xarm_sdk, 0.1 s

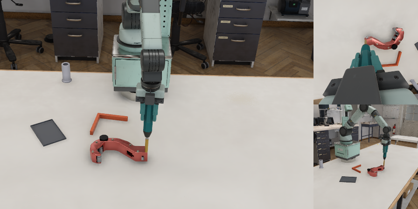R 504 21 213, 0 -2 -100, -7 -100 2, 32. Camera 1730 -39 1091, -83 6 -56, 4 100 5
arm.set_servo_cartesian([504.0, 20.9, 212.7, 179.0, 0.0, -3.8])
arm.set_gripper_position(287)

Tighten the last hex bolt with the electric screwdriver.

arm.set_servo_cartesian([505.7, 23.2, 217.6, 180.1, -0.3, -4.0])
arm.set_gripper_position(1)
